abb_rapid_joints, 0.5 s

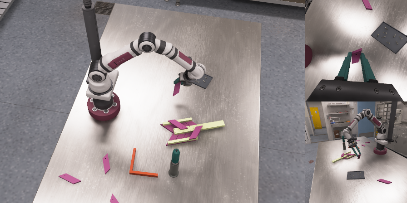R joints -8 44 88 3 83 45, 367 155 115, -36 38 -86, 92 31 -24, 27. Camera 445 -1022 1514, -11 59 -80, 98 19 1
MoveAbsJ [-7.9,43.6,88.1,3.0,82.9,44.6], vmax, fine, tool0;
g_MoveTo 27.5;

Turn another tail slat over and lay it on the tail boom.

MoveAbsJ [4.8,59.6,76.3,8.4,107.7,6.5], vmax, fine, tool0;
g_MoveTo 24.5;
